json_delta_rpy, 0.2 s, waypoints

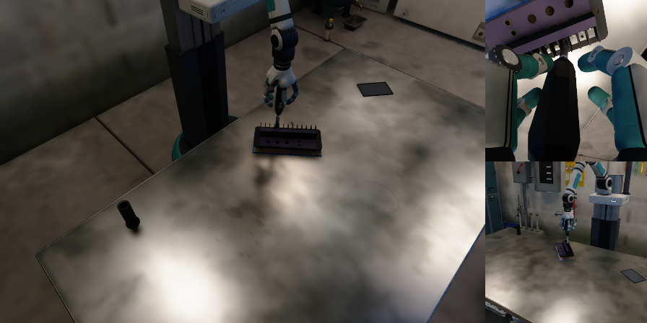R 540 -132 199, 0 0 -100, -81 59 0, 54, tips 0 -35 146, 32 -11 146, 21 28 147, -20 28 146, -34 -10 146. Base. Camera 1103 -917 973, -45 47 -76, 73 69 -1

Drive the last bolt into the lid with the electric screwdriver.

{"arm": {"position": {"x": 0.3, "y": -0.2, "z": -0.3}, "rotation": {"roll": 0.2, "pitch": 0.1, "yaw": 0.0}, "grip": 0.23, "thumb": {"thumb_x": 0.0, "thumb_y": 9.9, "thumb_z": 0.0}, "index": {"index_x": -9.3, "index_y": 3.9, "index_z": 0.0}, "middle": {"middle_x": -6.8, "middle_y": -8.0, "middle_z": 0.0}, "ring": {"ring_x": 5.5, "ring_y": -8.7, "ring_z": 0.0}, "little": {"little_x": 9.8, "little_y": 2.2, "little_z": 0.0}}, "base": {"forward": 0.1, "left": -0.3, "turn_left": 0.0}}
